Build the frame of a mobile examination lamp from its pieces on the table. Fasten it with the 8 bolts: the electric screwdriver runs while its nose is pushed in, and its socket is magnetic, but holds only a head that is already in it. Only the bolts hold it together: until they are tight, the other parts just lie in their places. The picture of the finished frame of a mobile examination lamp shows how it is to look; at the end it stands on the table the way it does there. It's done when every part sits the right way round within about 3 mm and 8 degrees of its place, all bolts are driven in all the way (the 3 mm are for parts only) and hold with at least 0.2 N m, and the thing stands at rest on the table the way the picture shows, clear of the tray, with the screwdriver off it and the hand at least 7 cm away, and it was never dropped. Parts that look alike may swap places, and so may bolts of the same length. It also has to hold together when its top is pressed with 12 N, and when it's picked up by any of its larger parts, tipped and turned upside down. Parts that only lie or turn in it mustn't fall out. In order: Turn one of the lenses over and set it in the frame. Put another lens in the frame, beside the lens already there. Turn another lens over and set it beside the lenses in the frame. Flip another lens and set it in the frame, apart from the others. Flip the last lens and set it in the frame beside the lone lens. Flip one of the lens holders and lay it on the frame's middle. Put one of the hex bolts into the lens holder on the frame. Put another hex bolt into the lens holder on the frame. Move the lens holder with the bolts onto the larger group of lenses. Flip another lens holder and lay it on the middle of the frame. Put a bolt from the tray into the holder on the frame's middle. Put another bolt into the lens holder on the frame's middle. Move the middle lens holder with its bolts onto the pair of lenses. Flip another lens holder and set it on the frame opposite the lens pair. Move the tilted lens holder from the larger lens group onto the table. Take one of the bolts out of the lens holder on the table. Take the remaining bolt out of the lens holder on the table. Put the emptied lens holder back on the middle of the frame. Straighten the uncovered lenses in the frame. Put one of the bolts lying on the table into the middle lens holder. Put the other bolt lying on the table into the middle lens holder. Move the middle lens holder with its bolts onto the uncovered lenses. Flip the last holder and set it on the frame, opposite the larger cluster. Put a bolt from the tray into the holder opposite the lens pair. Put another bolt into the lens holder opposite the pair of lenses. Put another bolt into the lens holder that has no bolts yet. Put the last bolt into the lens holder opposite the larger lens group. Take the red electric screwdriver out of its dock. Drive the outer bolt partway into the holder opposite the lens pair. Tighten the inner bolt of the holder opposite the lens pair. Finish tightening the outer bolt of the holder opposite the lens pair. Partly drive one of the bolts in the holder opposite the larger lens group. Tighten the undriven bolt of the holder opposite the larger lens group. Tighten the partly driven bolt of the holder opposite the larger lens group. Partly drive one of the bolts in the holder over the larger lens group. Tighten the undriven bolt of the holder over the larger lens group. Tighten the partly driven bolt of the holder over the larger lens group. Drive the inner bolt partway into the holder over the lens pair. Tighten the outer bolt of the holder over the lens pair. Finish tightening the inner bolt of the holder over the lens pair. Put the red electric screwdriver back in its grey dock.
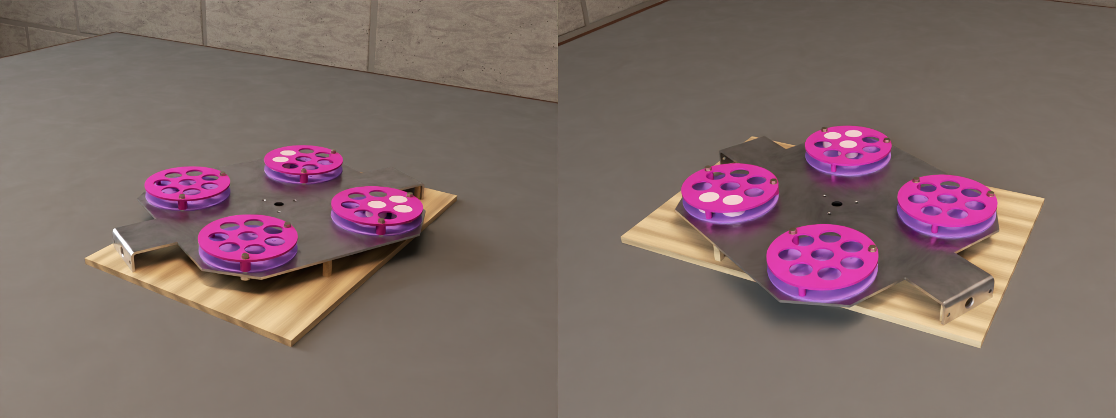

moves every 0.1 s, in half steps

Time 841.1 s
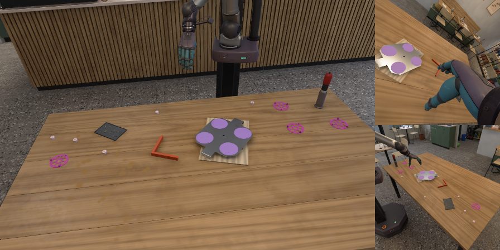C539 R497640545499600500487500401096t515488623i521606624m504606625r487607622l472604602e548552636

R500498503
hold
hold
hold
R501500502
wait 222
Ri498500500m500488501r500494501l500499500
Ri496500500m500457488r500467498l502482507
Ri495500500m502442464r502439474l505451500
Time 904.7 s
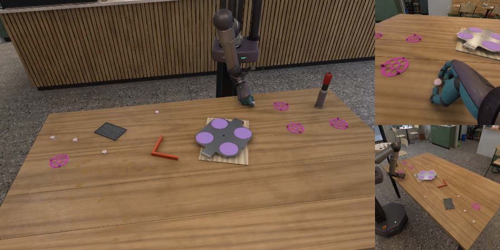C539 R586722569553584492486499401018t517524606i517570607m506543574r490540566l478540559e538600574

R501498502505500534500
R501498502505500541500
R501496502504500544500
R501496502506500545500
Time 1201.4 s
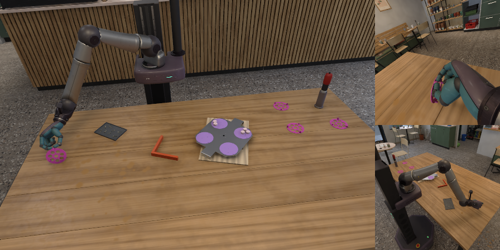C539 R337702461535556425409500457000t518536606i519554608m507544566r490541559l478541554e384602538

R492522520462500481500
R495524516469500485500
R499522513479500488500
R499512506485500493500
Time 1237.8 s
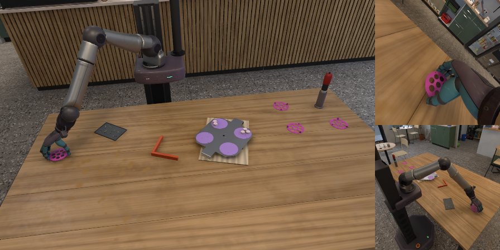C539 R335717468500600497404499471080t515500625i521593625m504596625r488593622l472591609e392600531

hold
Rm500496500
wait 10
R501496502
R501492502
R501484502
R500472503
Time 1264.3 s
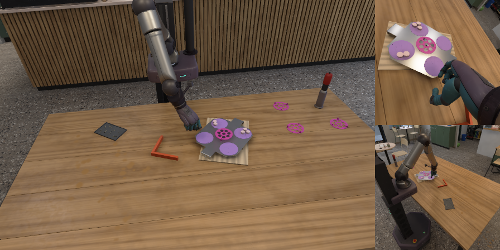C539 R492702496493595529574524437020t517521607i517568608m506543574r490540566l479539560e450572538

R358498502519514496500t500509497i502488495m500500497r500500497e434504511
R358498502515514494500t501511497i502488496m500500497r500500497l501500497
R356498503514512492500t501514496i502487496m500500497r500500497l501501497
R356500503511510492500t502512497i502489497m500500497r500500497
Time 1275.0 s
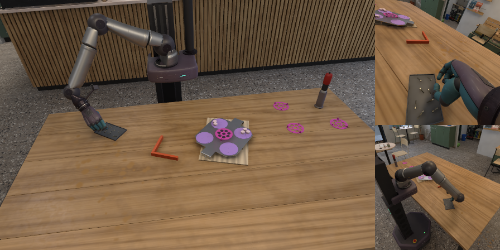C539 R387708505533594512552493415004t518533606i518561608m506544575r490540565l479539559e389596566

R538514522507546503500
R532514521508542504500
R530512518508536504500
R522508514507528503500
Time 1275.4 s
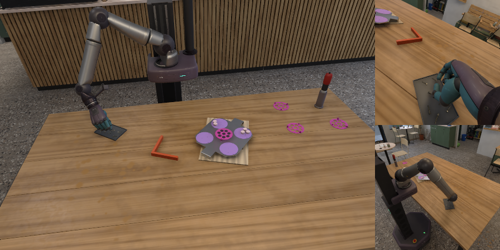C539 R392710508534594508530497405004t518533606i518561608m506544575r490540565l479539559e390591571

R517506510504520502500
hold
R505500504501506502500
hold
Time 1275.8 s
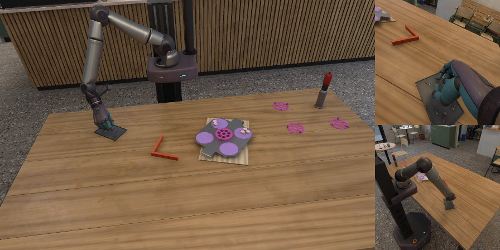C539 R394711509534594507522499402004t518533606i518561608m506544575r490540565l479539559e391589572

hold
hold
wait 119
R504502502
R510508503500502500500
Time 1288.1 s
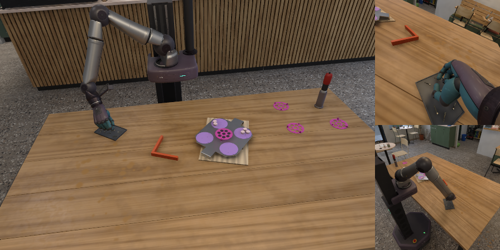C539 R394711509534594507522500402004t518533606i518561608m506544575r490540565l479539559e391589572

R518518504500504500500
R527528507500506500500
R530536508500508500500
R529540506
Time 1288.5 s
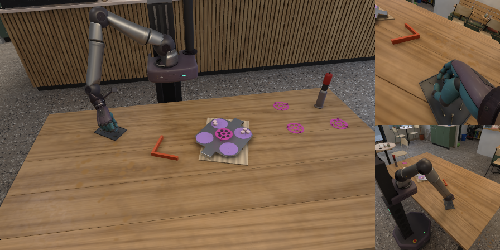C539 R398716510534594506518500402004t518533606i518561608m506544575r490540565l479539559e389591573

R521538505500506500500
R512532503
R507522503
R503514500
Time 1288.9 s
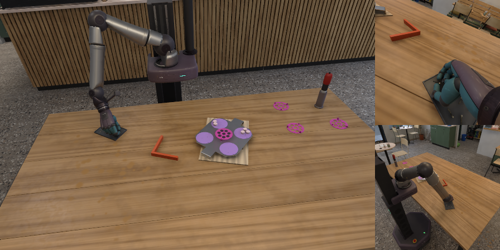C539 R400721510534594506517500401004t518533606i518561608m506544575r490540565l479539559e386596574

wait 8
Ri499500500
hold
hold
Rt500503500i500497500
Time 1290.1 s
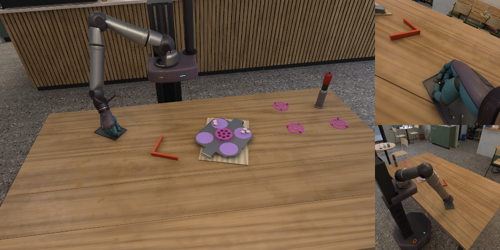C539 R400721510534594505516500401004t518534606i518560608m506544575r490540565l479539559e386597574

Rt500505500i501495500
Rt500504500
R501494502i501495500
R501500502i500495500
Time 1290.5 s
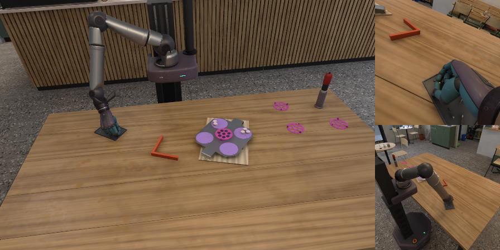C539 R400721510534594505516500401000t518538606i519554608m506544575r490540565l479539559e386596574

Rt500501500i500496500
Rt500503500
Rt499504500
Rt500501499i501498499m500500499
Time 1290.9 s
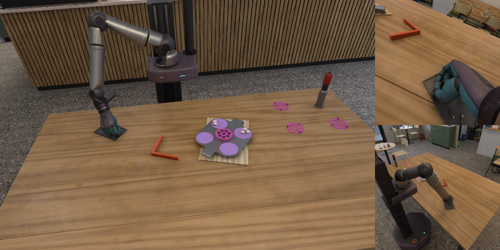C539 R400721510534594505516500401000t518540607i519552608m506544575r490540565l479539559e386597574

Rt500500499m500500497r500501498l500501498
Rl501501498
Ri500498499m500500497r500500498l501501498
Rm500500497r500500498l500500498
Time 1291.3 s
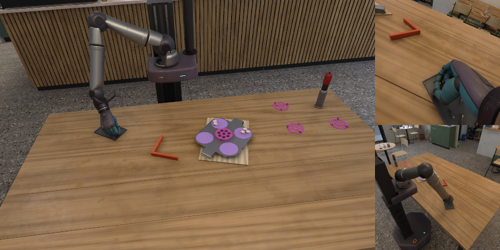C539 R400721510534594505516500401000t518539606i520552608m506544571r491540563l479540557e386597574

hold
R501498502
R501496502
R501494502
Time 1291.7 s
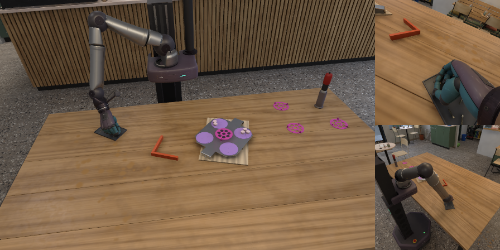C539 R400721510534594505516500401000t518539606i519552608m506544569r491540562l478540556e386597574

R503488500
R503486500t500502499i500498499
R503486500
R501490502
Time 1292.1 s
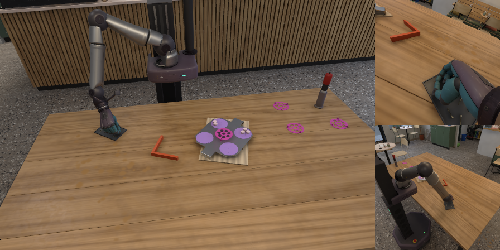C539 R400720510534594505516500401000t518539606i519551608m506544569r491540562l478540556e387595574

hold
hold
hold
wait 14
R501496502t500501500
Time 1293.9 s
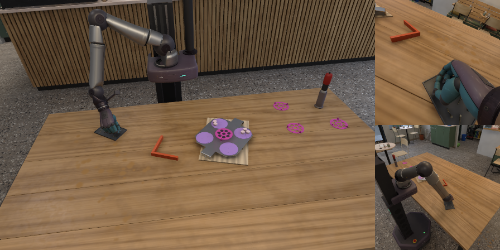C539 R400719510534594505516500401000t518539606i519551608m506544569r491540562l478540556e387595574

R503492500i500499499
R504486499500500503500m500500501
R513482491501500504500r499500501l501500501e518478487
R525476480501500509500
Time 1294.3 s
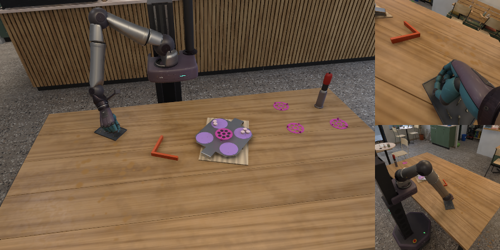C539 R401717510533594505516500401000t518539606i519552608m507544570r490540563l479540557e388593574

R546474464504500512500m500500501r500500501
R565472450506500518500
R585474436508502524500m500500501
R603478428507502530500m500500501l500500501
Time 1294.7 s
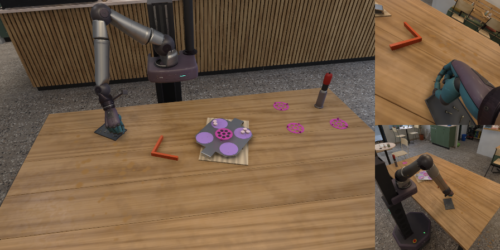C539 R408714503526596508516504401000t518539606i519552608m507544571r490540563l479540557e394587568

R616482426505502531500r500500501
R623484428503502532500
R628484435503502532500m500500501
R631484439502502533500
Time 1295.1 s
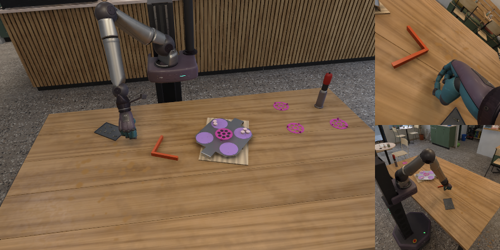C539 R426711491509599511514509401000t518539606i519552608m507543571r490540564l479539558e403583557

R634484447502502533500
R638484455499500533500e592488419
R638484459498500531500
R640484468497502530500e602498426
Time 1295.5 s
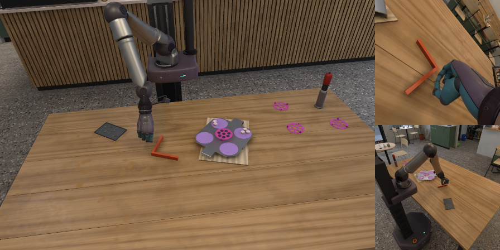C539 R446709482492599511511512401000t518539606i519552608m507543572r490540564l479539558e417581544

R642484474497502530500i500499500
R643486483496502528500e611508432
R647486488496500528500
R647488495494500526500
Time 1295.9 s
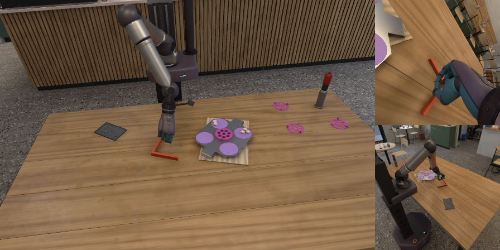C539 R470707478475596509508512401000t518539606i519552608m507543572r490540564l479539558e434581533

R646488500493500525500e617524447
R644488507490502524500
R642488516492502523500
R641486524492500523500
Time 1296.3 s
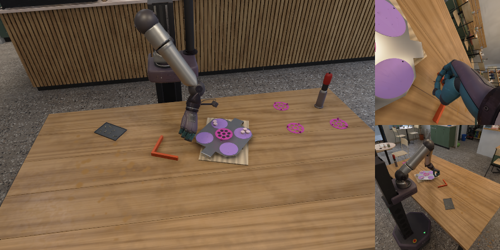C539 R493705478463593506506509401000t518539606i519552608m507543572r490540564l479540558e453585525

R640486527491500521500
R639486532491500521500i500499499
R637488536491500519500e622542491
R635488543491500519500
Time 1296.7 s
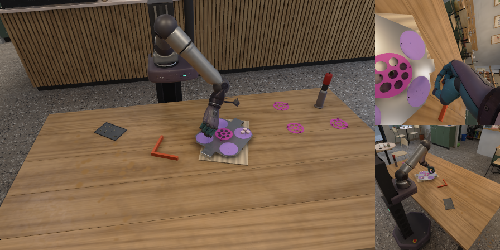C539 R514703482453588502505505400000t518539606i519551608m507543572r490540564l479539558e472589523

R631490551493500517500
R623488554492500516500
R608488550493500515500
R586490544494500512500
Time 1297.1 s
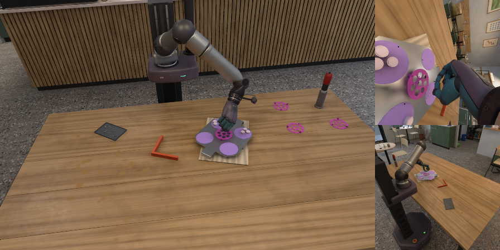C539 R532701489446584499505502400000t518539606i519551608m507543572r490540564l479540558e490596524

R562492531
R541496522498498504500
R522496514
hold
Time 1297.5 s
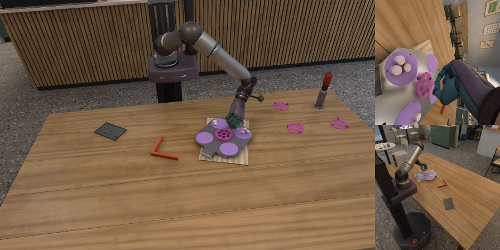C539 R540700493443582497505500400000t518539606i519551608m507543572r490540564l479540558e498599526

hold
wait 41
R498498501498502501500
R500500500499502506500
R500504500498500511500
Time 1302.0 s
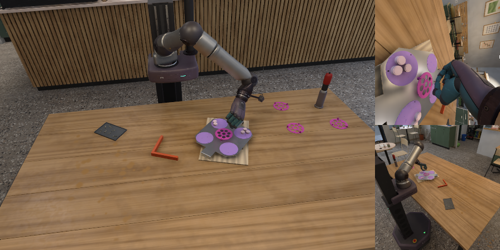C539 R541700493442582497505500400000t518539606i519551608m507543572r490540564l479540558e499599526

R504510502500500520500
R507514503498500531500
R508518501498500538500
R508522501497500544500
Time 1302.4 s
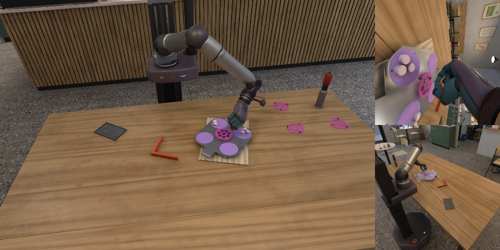C539 R541702493431573497505500400000t518539606i519551608m507543572r490540564l479539558e505605527

R508524501497498547500
R507524503497498547500
R507524503496498542500
R505524504497500537500i500499500
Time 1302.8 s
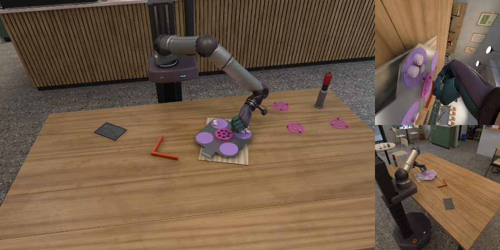C539 R542705493416554496505500400000t518539606i519551608m507543572r490540564l479540558e516616531

R504524502498500524500
R501522502498500514500
R498516501
hold
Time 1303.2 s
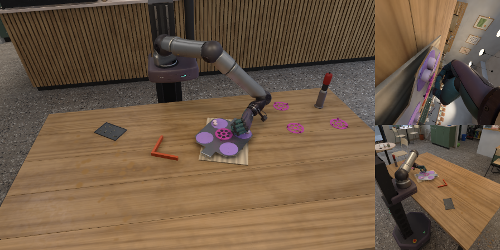C539 R543708493410544496505500400000t518539606i519551608m507543572r490540564l479539558e521623533

R498504501
hold
R498500501
hold
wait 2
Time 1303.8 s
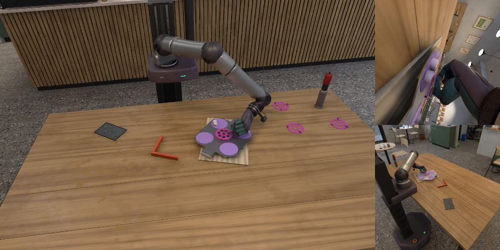C539 R543709493410544495505500400000t518539606i519551608m507543572r490540564l479540558e521624533

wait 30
Ri500499499
hold
hold
hold
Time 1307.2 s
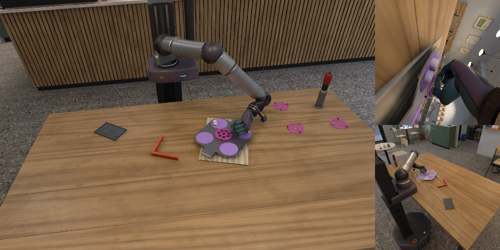C539 R543709493410544495505500400000t518539606i519551608m507543572r490540564l479540558e521624533

hold
hold
hold
hold
hold
hold
hold
R498496504
hold
hold
R497498502
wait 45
R498500501
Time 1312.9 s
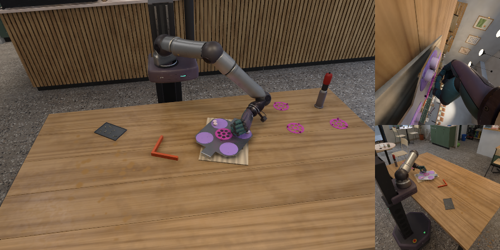C539 R543709493410544495505500400000t518539606i519551608m507543572r490540564l479540558e521624533

R498504501
R498508501
hold
hold
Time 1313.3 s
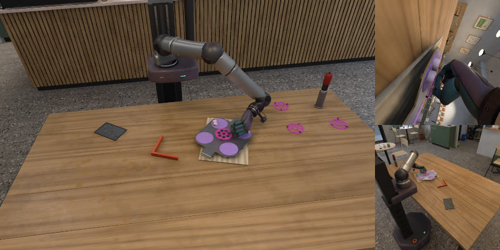C539 R543710493410544495505500400000t518539606i519551608m507543572r490540564l479539558e521624533

hold
hold
hold
hold
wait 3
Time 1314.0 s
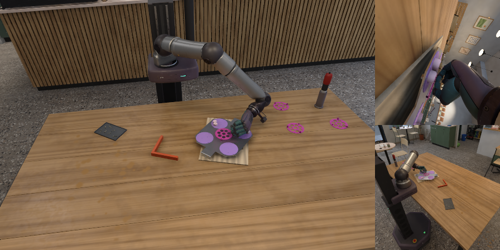C539 R543710493410544495505500400000t518539606i519551608m507543572r490540564l479540558e521625533

hold
hold
hold
hold
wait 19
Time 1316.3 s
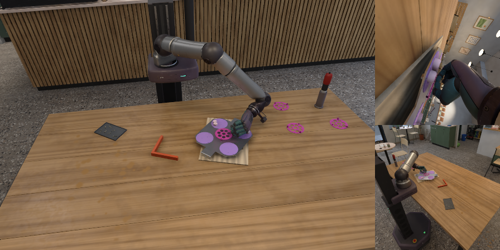C539 R543710493410544495505500400000t518539606i519551608m507543572r490540564l479540558e521625533

hold
hold
hold
hold
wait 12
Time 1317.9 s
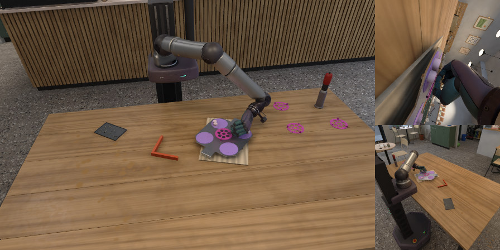C539 R543710493410544495505500400000t518539606i519551608m507543572r490540564l479540558e521625533

Ri500499500
Rt500498500i500502500
Rt500495501i499505500
Rt500491500i499511500
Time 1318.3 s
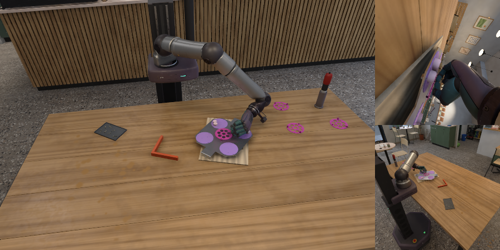C539 R543710493410544495505500400000t518538606i519552608m507543572r490540564l479540558e521625533

Rt500494501m500500501r500500501l500500501
Rt500497500m500500502r500500502
Rl500500501
hold
hold
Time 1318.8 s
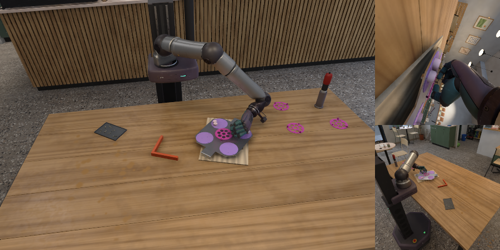C539 R543710493410544495505500400007t518531607i518562608m507543574r490540566l479539559e521625533

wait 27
R498496501
R498494501
R498486501
R497480500
R486474495502500499500
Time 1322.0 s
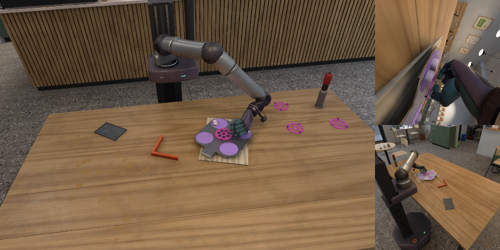C539 R543709493410544495505500400007t518531607i518563608m507543574r490540566l478539559e521624533

R473472487504500495500
R452474475505500489500
R430480464505502484500
R407486456506502481500
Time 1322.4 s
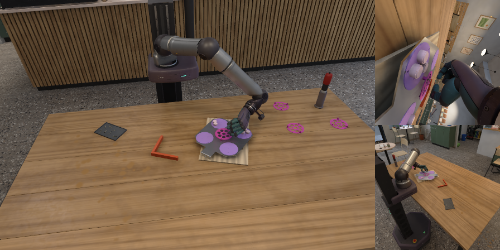C539 R537705490412548496505502400007t518531607i518563608m507543574r490540566l478539559e515617530

R390492451506502478500t500501500
R379496449508502477500
R373498451508502477500
R370500456508502474500
